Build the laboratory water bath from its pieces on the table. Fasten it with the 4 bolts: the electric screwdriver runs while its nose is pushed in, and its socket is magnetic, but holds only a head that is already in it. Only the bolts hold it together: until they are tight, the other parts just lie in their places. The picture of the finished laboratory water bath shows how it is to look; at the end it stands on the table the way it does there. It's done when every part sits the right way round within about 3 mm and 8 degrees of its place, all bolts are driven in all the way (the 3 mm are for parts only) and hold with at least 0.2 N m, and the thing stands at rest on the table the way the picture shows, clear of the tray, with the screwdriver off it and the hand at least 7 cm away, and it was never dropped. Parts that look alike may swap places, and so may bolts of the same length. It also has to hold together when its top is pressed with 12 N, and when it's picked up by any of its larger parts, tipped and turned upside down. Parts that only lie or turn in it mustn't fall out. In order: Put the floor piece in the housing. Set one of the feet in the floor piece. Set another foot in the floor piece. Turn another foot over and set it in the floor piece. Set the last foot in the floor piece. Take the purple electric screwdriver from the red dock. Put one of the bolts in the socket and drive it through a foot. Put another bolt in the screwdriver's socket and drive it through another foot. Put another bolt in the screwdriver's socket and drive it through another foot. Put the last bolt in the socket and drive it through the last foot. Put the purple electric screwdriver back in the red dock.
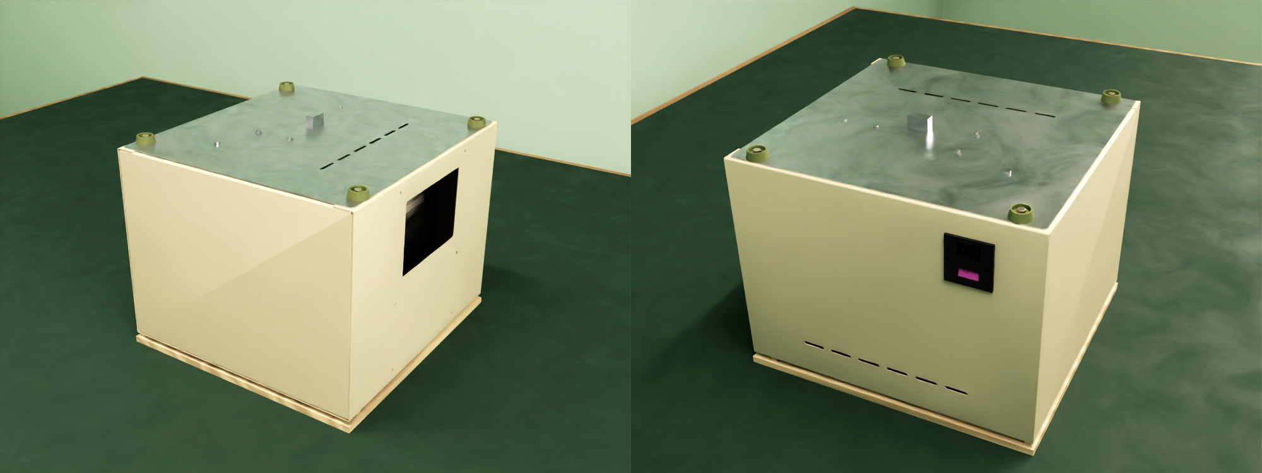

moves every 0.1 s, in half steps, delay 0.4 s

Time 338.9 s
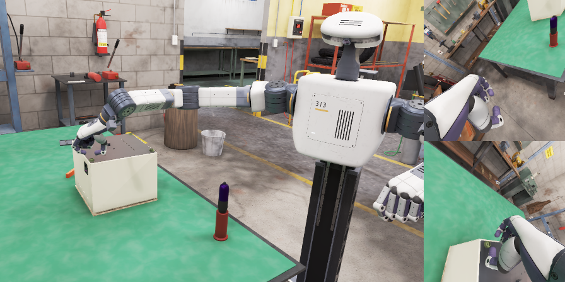C519 R403608512494597522401496488014t517527606i517567608m507544574r490540566l479539560e481567571 L597587389500600500599500515014t518473606i517433608m506456574r490460566l479461559e693569413

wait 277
Lt500501500i500499500
R500488500500498500500 L492504508503500503500
R504472498 L481508521510502509500
R518456492496496500500 L465516536519504514500t499504500i499496500
R539452484496492500500e503480518 L453522548525504518500t499502500i499499500
R562458472493490499500 L445528555530504520500t499506500i499494500
R582472464493488499500 L446528557533504521500t500503500i500498500
